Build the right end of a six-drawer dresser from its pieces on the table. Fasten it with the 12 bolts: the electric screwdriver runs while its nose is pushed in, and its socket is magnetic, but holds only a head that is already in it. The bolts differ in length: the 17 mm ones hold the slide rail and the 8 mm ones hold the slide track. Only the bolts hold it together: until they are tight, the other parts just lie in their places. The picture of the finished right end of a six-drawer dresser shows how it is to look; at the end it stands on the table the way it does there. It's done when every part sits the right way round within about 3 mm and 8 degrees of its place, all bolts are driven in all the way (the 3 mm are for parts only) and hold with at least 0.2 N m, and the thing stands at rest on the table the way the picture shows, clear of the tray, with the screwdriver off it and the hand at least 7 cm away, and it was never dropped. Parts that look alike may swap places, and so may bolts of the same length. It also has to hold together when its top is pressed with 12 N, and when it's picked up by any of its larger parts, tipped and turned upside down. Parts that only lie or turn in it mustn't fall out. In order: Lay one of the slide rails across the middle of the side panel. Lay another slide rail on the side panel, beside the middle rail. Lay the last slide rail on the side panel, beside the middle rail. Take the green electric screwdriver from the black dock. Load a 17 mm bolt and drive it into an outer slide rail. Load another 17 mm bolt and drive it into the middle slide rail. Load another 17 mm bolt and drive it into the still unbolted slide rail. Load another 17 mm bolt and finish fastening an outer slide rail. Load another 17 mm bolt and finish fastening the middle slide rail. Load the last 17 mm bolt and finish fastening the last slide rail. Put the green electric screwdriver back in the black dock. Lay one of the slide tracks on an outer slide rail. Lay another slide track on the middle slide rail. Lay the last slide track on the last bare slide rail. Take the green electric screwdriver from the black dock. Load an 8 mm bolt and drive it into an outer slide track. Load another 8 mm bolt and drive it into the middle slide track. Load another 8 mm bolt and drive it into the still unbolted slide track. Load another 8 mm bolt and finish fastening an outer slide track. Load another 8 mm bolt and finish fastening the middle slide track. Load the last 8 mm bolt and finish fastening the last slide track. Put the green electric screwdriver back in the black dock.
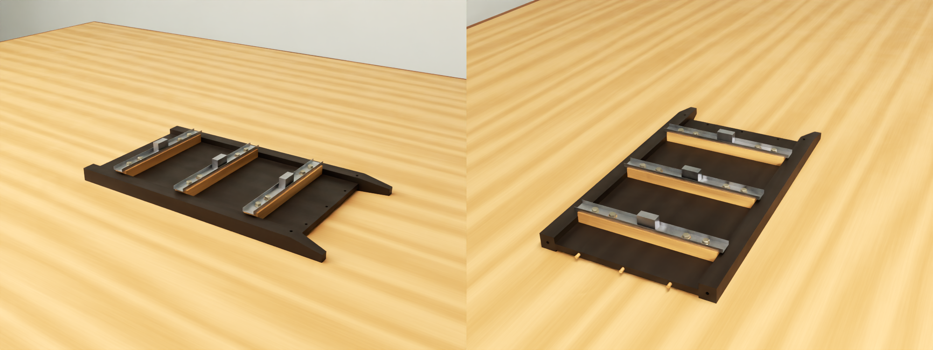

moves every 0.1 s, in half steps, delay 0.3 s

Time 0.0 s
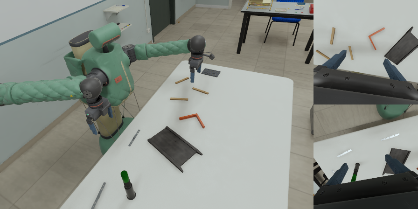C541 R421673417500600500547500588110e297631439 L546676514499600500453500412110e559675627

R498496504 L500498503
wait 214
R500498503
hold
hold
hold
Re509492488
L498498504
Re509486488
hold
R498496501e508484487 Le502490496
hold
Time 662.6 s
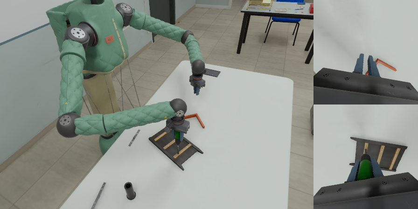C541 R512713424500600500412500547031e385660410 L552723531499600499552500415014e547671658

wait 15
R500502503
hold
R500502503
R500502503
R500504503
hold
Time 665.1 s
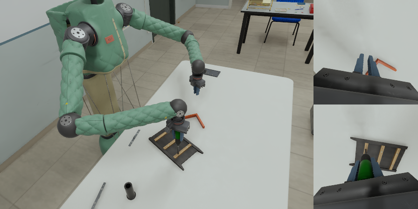C541 R512714424500600500412500547031e385661411 L552723531499600499552500415014e547671658

Re512522509
R498502501
R500504503
R498502501
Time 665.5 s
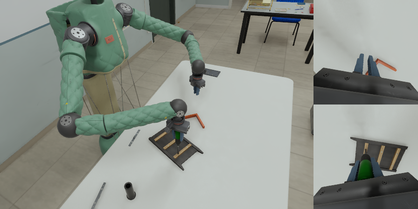C541 R512714424500600500412500547031e385661411 L552723531499600499552500415014e547671658

hold
hold
R500504503
hold
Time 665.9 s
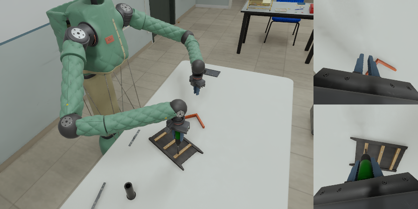C541 R512714424500600500412500547031e385663412 L552723531499600499552500415014e547671658

hold
hold
hold
R500504503
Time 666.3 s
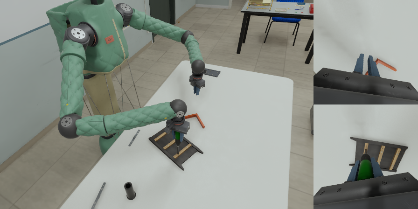C541 R512715424500600500412500547031e385663412 L552723531499600499552500415014e547671658

hold
hold
hold
R500504503
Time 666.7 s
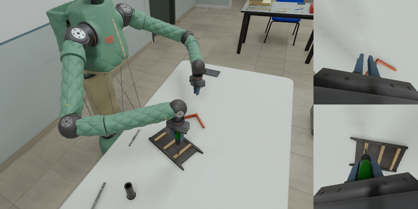C541 R512715424500600500412500547031e385663412 L552723531499600499552500415014e547671658

hold
hold
hold
hold
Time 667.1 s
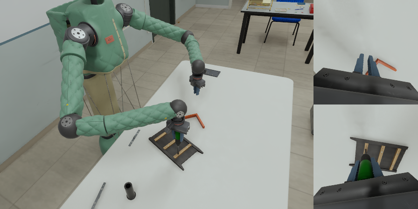C541 R512715424500600500412500547031e385663412 L552723531499600499552500415014e547671658

R500504503
hold
hold
hold
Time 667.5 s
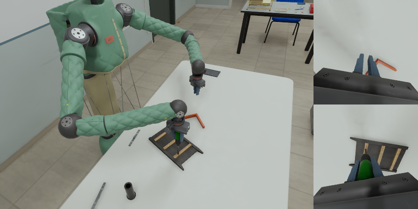C541 R512715424500600500412500547031e385663412 L552723531499600499552500415014e547671658

hold
R500504503
hold
hold
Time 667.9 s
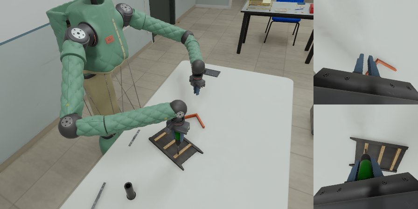C541 R512715424500600500412500547031e385663412 L552723531499600499552500415014e547671658

hold
hold
hold
R500504503
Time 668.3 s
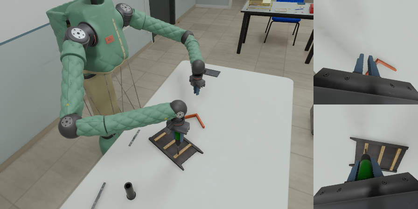C541 R512715424500600500412500547031e385664412 L552723531499600499552500415014e547671658

hold
hold
hold
hold
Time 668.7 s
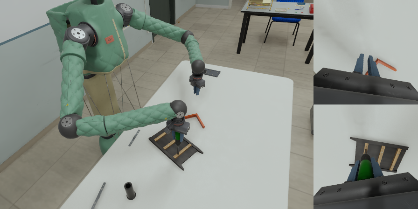C541 R512716424500600500412500547031e385664412 L552723531499600499552500415014e547671658

R500504503
hold
hold
hold
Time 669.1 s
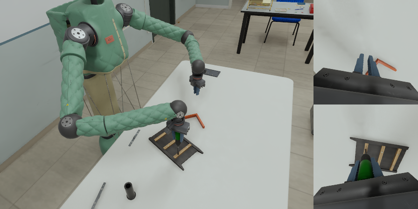C541 R512716424500600500412500547031e385664412 L552723531499600499552500415014e547671658

hold
hold
hold
hold
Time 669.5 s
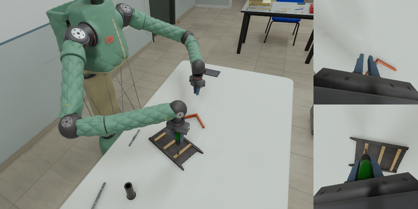C541 R512716424500600500411500546031e385664412 L552723531499600499552500415014e547671658

hold
hold
hold
hold
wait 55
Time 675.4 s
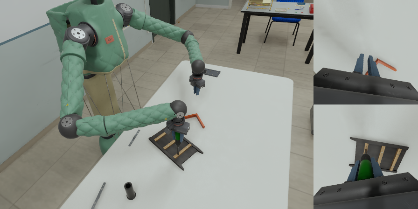C541 R512716424500600500412500547031e385664412 L552723531499600499552500415014e547671658

hold
R500498503
R500490503
R496488501502500496500
R490494497507500492500
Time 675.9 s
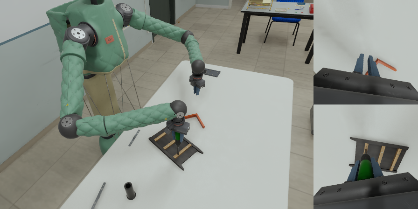C541 R512716424500600500412500547031e385664412 L552723531499600499552500415014e547671658

R483496490510500487500
R476496485514500482500
R473496483517500480500
R473498480517500480500
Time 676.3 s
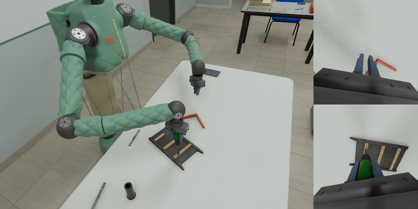C541 R511715423504600503412502547031e383663411 L552723531499600499552500415014e547671658

R477498482516500481500
R480500483514500482500
R483500487511500484500
R488498491506500491500
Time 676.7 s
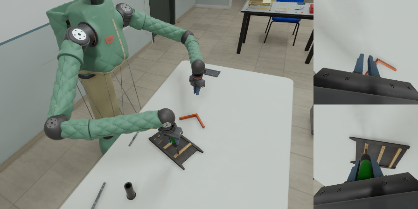C541 R506715419519597516412509547031e370663410 L552723531499600499552500415014e547671658

R495486496
R498472501502500499500
R497454500
R492442496500500500500
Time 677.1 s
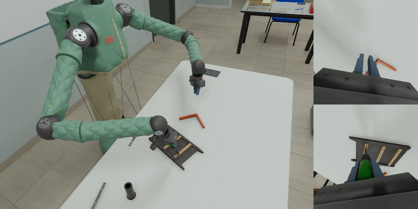C541 R503716416527594523413514548031e361662410 L552723531499600499552500415014e547671658

R479436481495500504500
R458438464493500508500
R436446448491500512500
R421454437488500514500
